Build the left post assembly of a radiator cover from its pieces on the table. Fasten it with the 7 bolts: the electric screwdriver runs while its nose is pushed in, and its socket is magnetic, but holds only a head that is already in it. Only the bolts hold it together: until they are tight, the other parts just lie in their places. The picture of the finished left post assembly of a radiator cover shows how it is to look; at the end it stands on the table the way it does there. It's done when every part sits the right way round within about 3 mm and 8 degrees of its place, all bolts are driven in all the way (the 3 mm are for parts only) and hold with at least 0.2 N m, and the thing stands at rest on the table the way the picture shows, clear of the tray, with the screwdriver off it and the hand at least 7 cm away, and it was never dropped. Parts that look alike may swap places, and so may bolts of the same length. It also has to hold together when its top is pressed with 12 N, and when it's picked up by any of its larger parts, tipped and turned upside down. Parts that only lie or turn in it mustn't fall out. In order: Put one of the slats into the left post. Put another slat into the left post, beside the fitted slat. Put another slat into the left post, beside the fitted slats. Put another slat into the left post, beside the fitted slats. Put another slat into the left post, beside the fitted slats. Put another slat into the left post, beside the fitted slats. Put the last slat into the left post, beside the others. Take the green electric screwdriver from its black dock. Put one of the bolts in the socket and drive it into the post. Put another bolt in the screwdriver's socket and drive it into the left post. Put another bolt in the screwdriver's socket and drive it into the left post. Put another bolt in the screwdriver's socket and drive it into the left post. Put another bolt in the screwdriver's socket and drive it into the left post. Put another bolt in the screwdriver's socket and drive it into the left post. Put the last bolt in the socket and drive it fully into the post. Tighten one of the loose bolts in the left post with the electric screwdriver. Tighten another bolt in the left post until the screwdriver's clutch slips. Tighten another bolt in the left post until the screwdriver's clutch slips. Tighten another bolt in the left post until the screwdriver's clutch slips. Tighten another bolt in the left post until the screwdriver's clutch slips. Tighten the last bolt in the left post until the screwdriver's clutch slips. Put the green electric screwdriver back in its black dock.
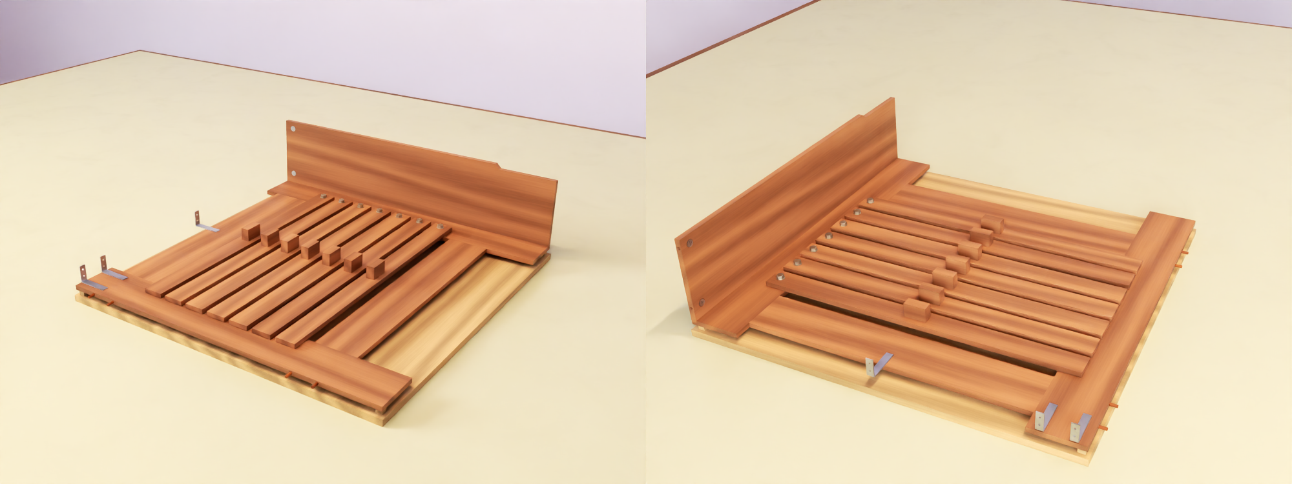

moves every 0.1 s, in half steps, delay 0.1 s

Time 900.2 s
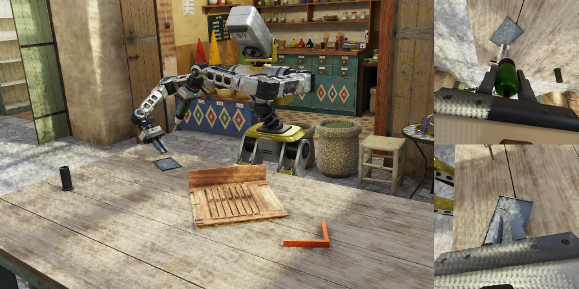C517 R431652710556571457440500420019e431589795 L457601690458585531440499420036e543572643

R546482409 L557498411487500480500
R542482406 L557496411485500481500e539478479
R542480406e488510427 L558498410486500483500
R539480406 L559502407486500483500
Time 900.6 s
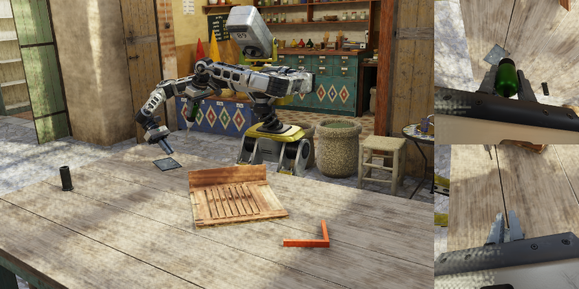C517 R441647691556571458440500420011e429593782 L469601671471593521440500420036e552568637

R538484404 L561504410485500481500
R540486403500500500497 L562502412485500481500
R540486403 L561500410486500483500
R538486404 L560504409486500483500e534486490
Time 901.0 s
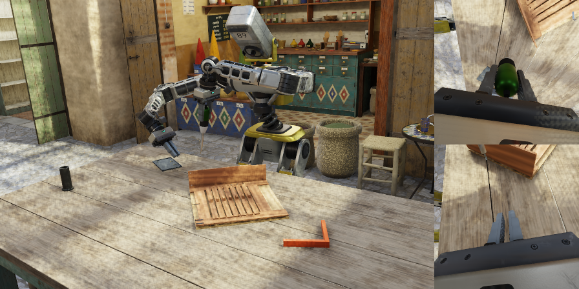C517 R450644669557571458440500420006e428595763 L483601651484598511440500420036e560566633

R537484407 L557512411485500481500
R538486411500502500494 L548526424486500483500
R539488417e529490419 L529558453491500489500
R539490427 L513580480
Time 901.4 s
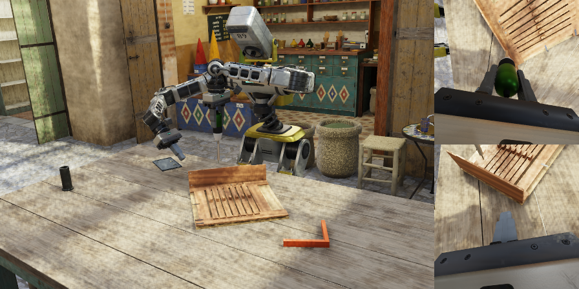C517 R458640649557571458440501420000e432596743 L495605632498600501440499420036e567565631

R530494440 L503576498
R524502456 L499562503
R515510469 L499544503
R510520479 L501528502
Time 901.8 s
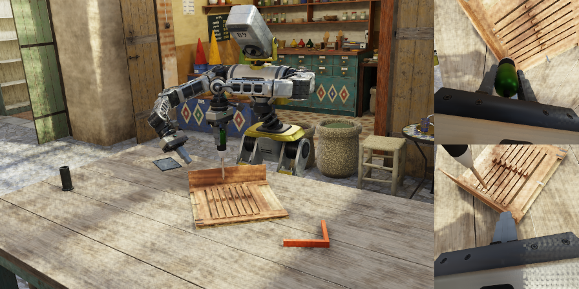C517 R466639635557571458440501420000e438595730 L497621630499600499440499420036e569572630

R506528491
R502526499
R500518500
R500508500
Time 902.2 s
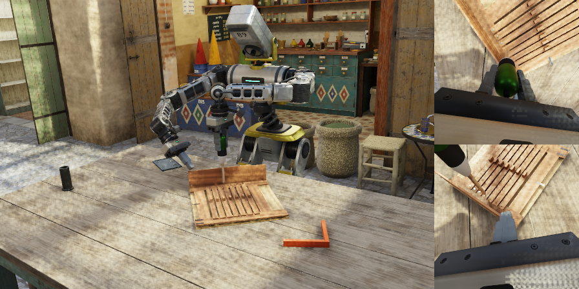C517 R467645632556571458440500420000e441597727 L497625630499600499440499420036e569574629

L500498500
hold
hold
hold
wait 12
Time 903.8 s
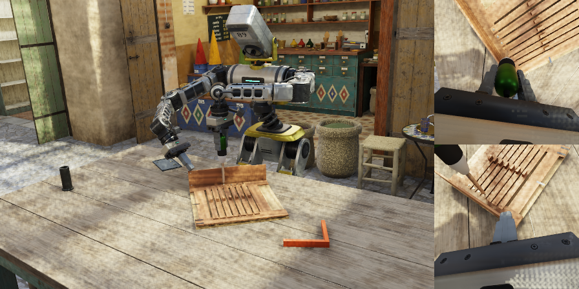C517 R467645632556571457440500420000e441598727 L497625630499600499440499420036e569574629

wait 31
L503502501
L506504501
L506504501
L504502502
L503502501
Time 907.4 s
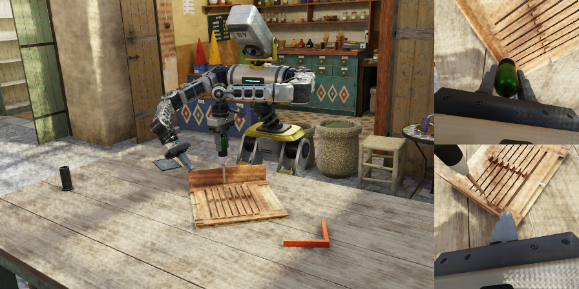C517 R467645632556571457440500420000e441598727 L498626630499600499440499420036e570575629

L503502501
L501502502
L500502500
L503502501
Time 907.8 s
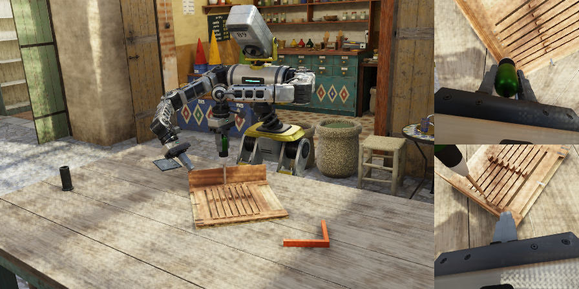C517 R467645632556571457440500420000e441598727 L498626630499600499440499420036e571575629

hold
L504502502
L499502503
hold
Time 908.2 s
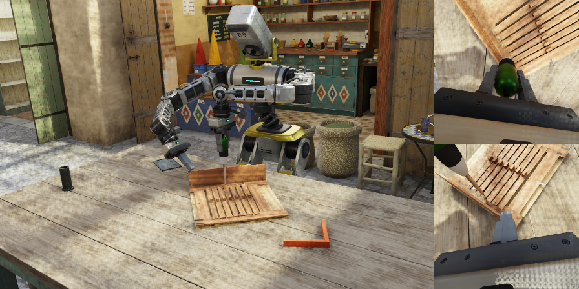C517 R467645632556571457440500420000e441598727 L498626631498600499440498420036e571575629

L496502500
L496502498
L496502498
L498502497
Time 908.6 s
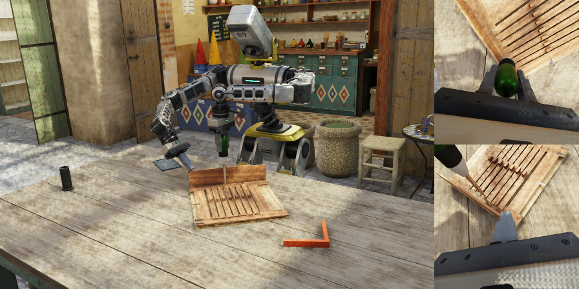C517 R467645632556571457440500420000e441598727 L498626630500600499440499420036e570575629

L501502497
L502504499
L503504501
L503504501
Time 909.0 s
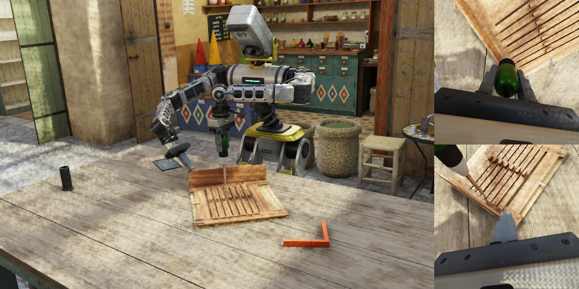C517 R467645632556571457440500420000e441598727 L498626630500600499440499420036e570575629

L503504501
hold
L499504498
L499506498
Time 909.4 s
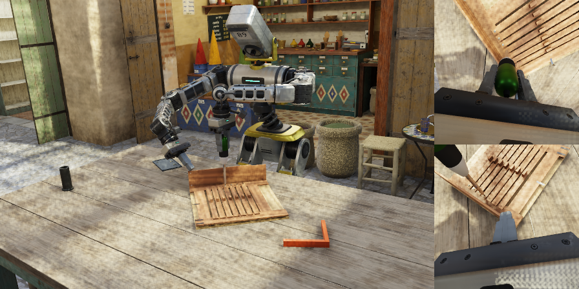C517 R467645632556571457440500420000e441598727 L498626630499600499440498420036e571575629

L500508500
L500508500
hold
hold
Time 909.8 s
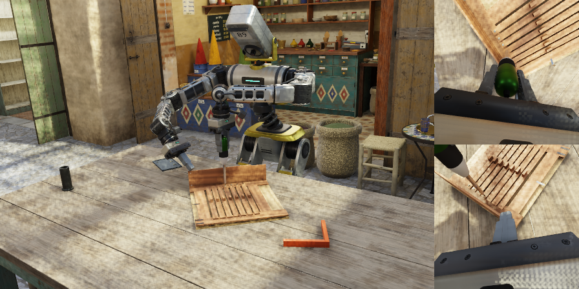C517 R467645632556571457440500420000e441598727 L498627630499600499440499420036e571575629

hold
hold
hold
hold
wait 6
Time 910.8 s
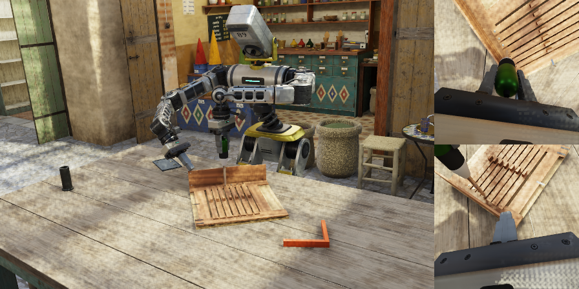C517 R467645632556571457440500420000e441598727 L498628630499600499440499420036e571576629

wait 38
L497498499
L497500499
L498502501
L501502502
L504502502
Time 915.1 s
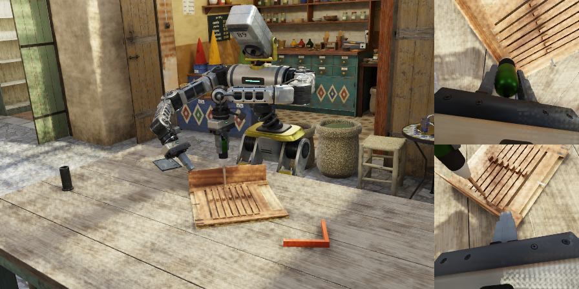C517 R467645632556571457440500420000e441598727 L498628630499600499440499420036e570576629

hold
L506500501
hold
hold
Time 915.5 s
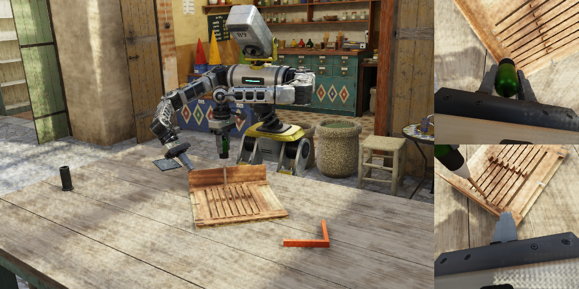C517 R467645632556571457440500420000e441598727 L499628631499600499440498420036e571576629

L498500501
L496500500
L496500500
hold
